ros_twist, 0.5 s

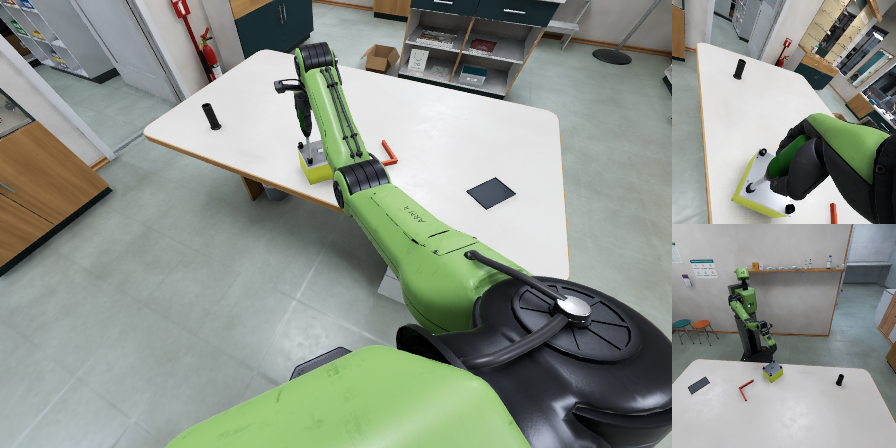R 751 -189 1006, -1 1 -100, 100 -8 -2, 28, tips 16 24 124, 25 67 125, 6 67 125, -10 43 55. Base. Head -22 56. Camera 117 -27 1434, 52 -21 -83, -38 -93 0

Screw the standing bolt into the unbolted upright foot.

twist: {linear: {x: 0.009, y: -0.006, z: 0.045}, angular: {x: 0.00, y: 0.00, z: 0.00}}
gripper: {position: 0.013}
thumb: {thumb_x: 0.000, thumb_y: 0.000, thumb_z: 0.000}
index: {index_x: 0.000, index_y: -0.001, index_z: -0.002}
middle: {middle_x: 0.000, middle_y: 0.000, middle_z: 0.000}
ring: {ring_x: 0.000, ring_y: 0.000, ring_z: 0.000}
cmd_vel: {linear: {x: 0.000, y: 0.000}, angular: {z: 0.000}}
head: {pan: 0.00, tilt: 0.00}
